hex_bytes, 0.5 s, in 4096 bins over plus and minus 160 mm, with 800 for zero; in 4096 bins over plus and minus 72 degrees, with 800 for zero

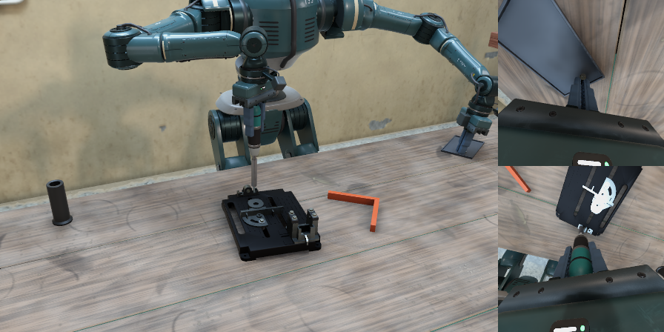R 13 446 1074, 1 100 -1, -61 0 -79, 30. L 667 636 1362, -20 98 -2, 7 0 -100, 4. Base. Camera 655, 0 45 89, 100 0 0

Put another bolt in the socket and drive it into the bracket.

7F57F081F800800800FFF800800800800800800FF2800800800
